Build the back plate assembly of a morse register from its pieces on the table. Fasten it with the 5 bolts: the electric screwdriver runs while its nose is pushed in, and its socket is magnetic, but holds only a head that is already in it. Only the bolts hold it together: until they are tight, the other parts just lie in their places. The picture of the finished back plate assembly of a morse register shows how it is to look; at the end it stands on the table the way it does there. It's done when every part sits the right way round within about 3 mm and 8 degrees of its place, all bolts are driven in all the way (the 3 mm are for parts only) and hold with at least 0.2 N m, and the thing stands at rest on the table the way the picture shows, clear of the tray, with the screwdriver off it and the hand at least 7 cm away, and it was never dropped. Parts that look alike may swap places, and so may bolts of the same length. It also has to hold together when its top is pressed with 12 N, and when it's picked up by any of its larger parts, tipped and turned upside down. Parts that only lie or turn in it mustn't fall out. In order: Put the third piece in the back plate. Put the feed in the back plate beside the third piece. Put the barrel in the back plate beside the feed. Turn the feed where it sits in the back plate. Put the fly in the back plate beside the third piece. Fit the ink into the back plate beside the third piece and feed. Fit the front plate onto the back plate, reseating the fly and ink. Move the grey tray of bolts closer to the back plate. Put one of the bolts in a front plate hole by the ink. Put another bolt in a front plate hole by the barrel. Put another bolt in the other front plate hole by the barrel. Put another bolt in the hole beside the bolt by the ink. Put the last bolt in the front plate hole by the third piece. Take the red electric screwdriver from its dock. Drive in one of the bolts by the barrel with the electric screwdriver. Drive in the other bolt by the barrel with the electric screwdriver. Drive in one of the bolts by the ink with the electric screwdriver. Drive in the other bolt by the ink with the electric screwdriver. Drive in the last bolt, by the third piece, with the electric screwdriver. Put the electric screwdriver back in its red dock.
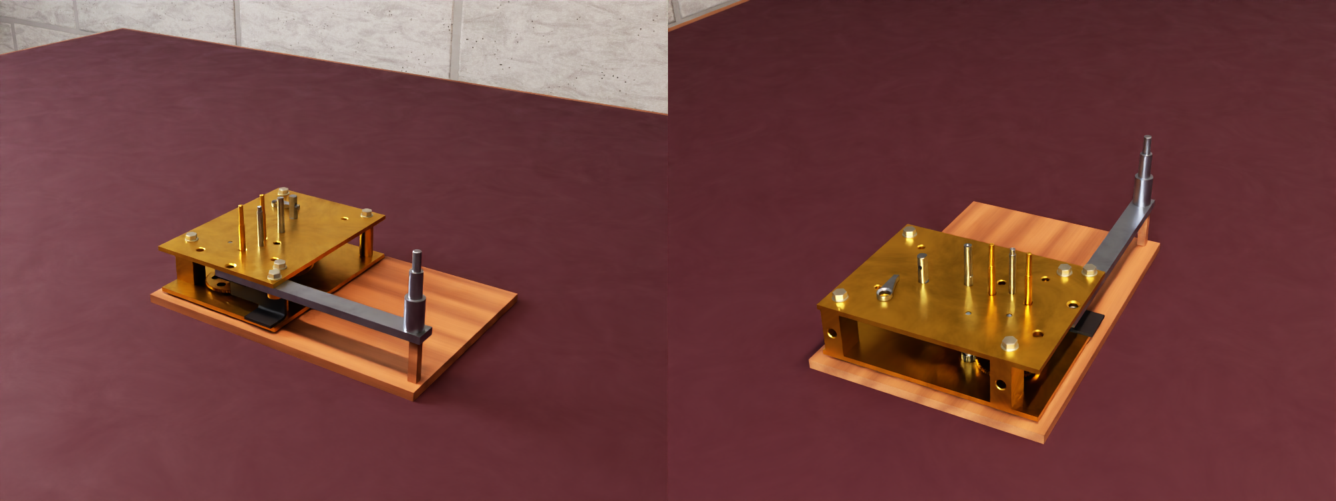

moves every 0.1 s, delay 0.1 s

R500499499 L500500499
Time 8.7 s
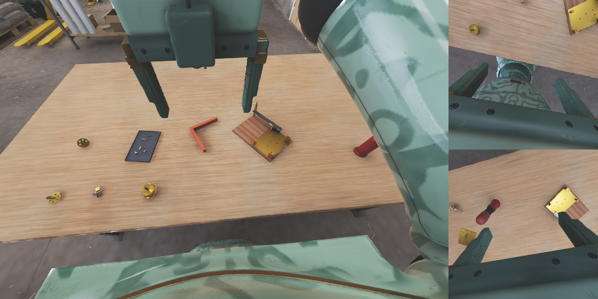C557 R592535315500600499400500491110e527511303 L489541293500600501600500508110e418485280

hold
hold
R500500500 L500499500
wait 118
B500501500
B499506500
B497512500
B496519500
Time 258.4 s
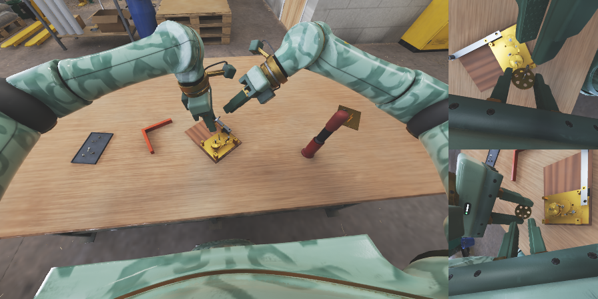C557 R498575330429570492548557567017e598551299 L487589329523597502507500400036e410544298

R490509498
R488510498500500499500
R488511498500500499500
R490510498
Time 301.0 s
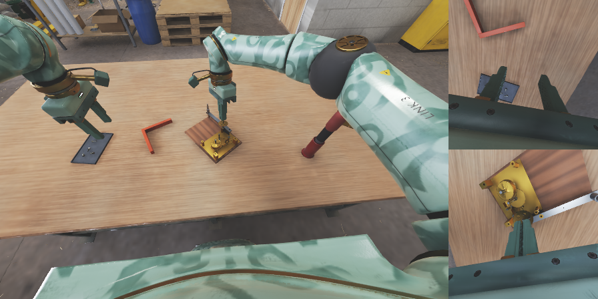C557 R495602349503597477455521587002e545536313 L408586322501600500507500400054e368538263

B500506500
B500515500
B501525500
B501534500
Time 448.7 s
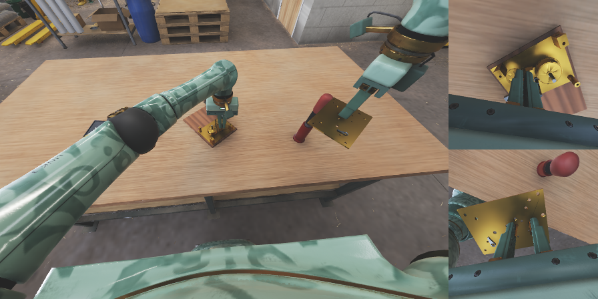C557 R570565317500600501574500568025e624522271 L494620354498600497400498499003e451559298

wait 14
L500499499501500500500
L500499499502500500500
L500500499503500500500
L499500499504500499500
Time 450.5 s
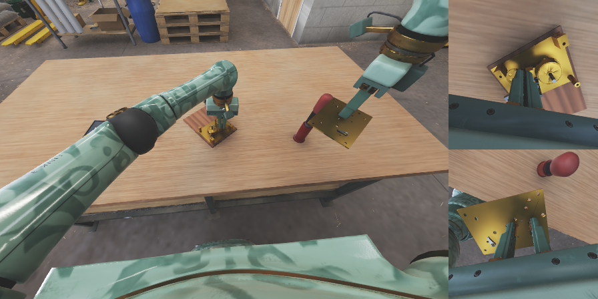C557 R570565317499600501574500568025e624522271 L494620354498600498400498499003e450560298

L499499498505500499500
L499499498506500500500
L500499498506500500500
L500499498505500500500
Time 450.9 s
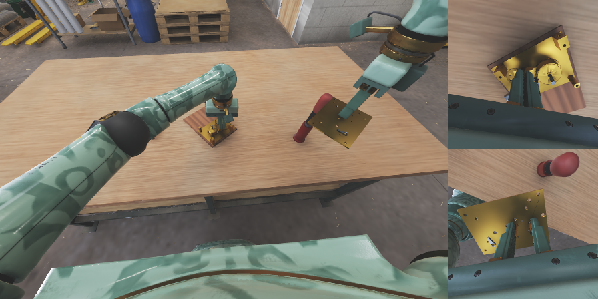C557 R570565317499600501574500568025e624522271 L494620353499600506400499499003e444562298

L499498498504500500500
L499497498504500500500
L500494498
L500492498
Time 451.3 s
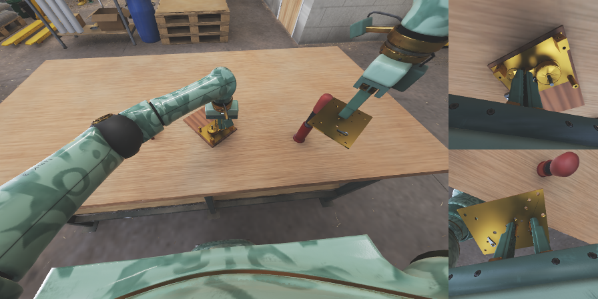C557 R570565317499600501574500568025e624522271 L494619353499599513400499499003e440564298

L500488498
L500484498
L500482497
L500483497
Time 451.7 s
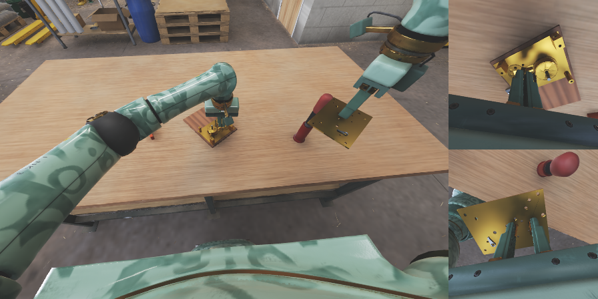C557 R570565317500600501574500568025e624522271 L494614352499599513400499499003e438562298

L500487498500500500500
L499491498
hold
L500498499
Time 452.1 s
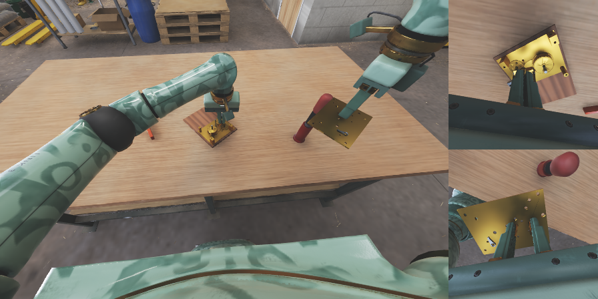C557 R570565317499600501574500568025e624522271 L494609351499599514400499499003e437559299

hold
hold
hold
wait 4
L499498499500497499500
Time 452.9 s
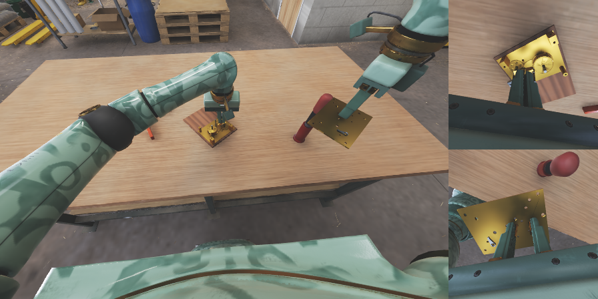C557 R570565317500600501574500568025e624522271 L494608351499599513400499499003e437559299

L499497498500494499500
L500497498500493499500
L500499498500493499500
L500501498500495499500
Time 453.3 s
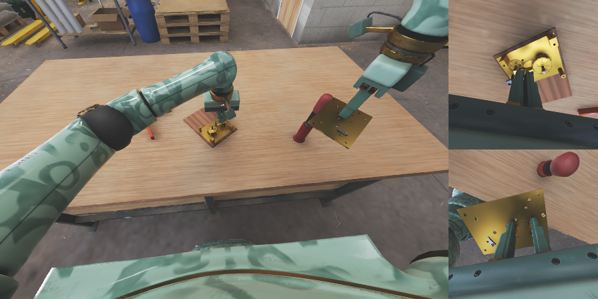C557 R570565317500600501574500568025e624522271 L494608351499599513400500492003e437559299

L500502498500497500500
hold
hold
hold
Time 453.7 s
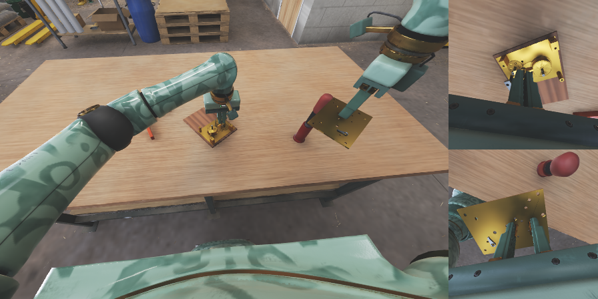C557 R570565317500600501574500568025e624522271 L494609351499599513401500487003e437559299

hold
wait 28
L500501500
L500503500501498499500
L500507500501497499500
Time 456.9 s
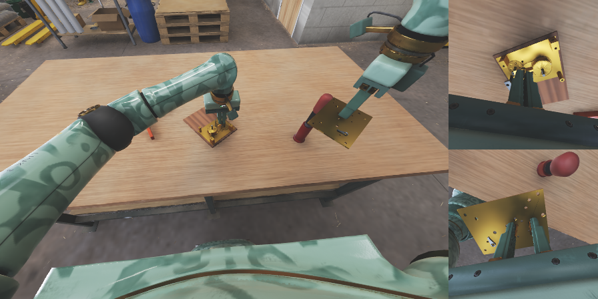C557 R570565317500600501574500568025e624522271 L494609351499599513401501486003e437559299

L500511501501497499500
L501514501
L500514501500498500500
L500513501
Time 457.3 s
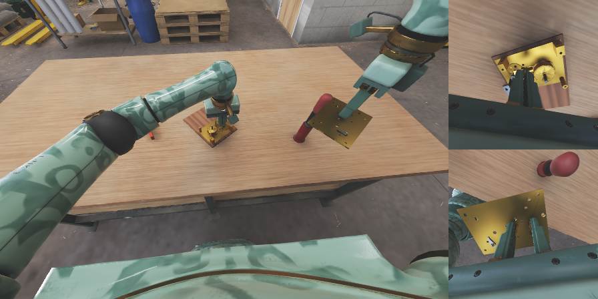C557 R570565317500600501574500568025e624522271 L494614351499599514401502483003e437562299

L500509501
L499504500
hold
hold
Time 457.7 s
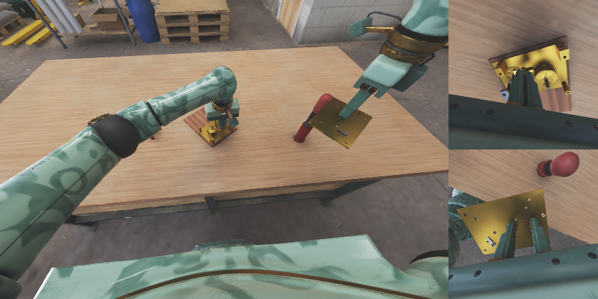C557 R570565317500600501574500568025e624522271 L494618352499599514402502482003e438563298

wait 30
L500500500
L500501500
L500503500
L500504500
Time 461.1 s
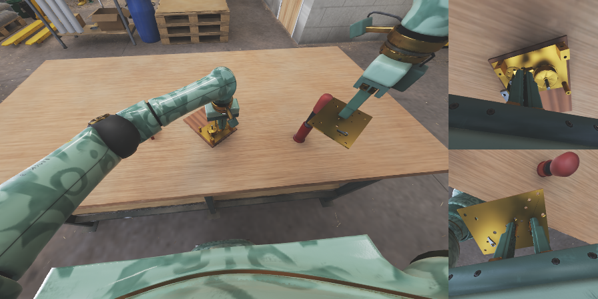C557 R570565317500600501574500568025e624522271 L494618352499599514402502482003e438564298

L500503500
L500502500
hold
hold
hold
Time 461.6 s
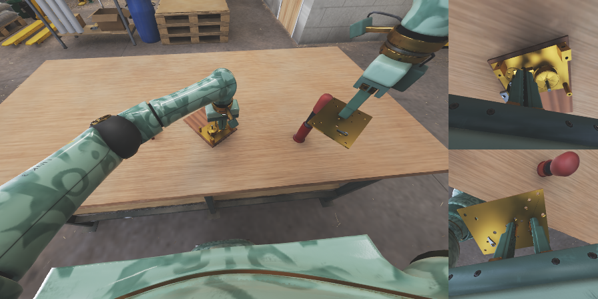C557 R570565317500600501574500568025e624522271 L494619352499599514402502482003e439564298

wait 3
L500500499
L500499499
L500498500
L500498501
L499498502
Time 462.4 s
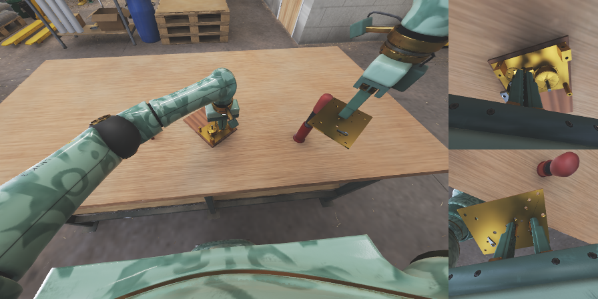C557 R570565317500600501574500568025e624522271 L494619352499599514402502482003e439564298

L499499501
L500500500
L500501500
L500501500
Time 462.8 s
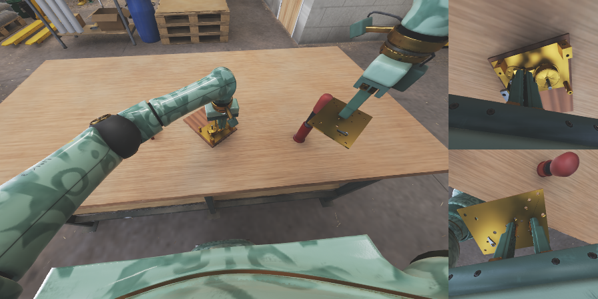C557 R570565317500600501574500568025e624522271 L494619353499599514402502482003e439564298

L500502500
hold
hold
hold
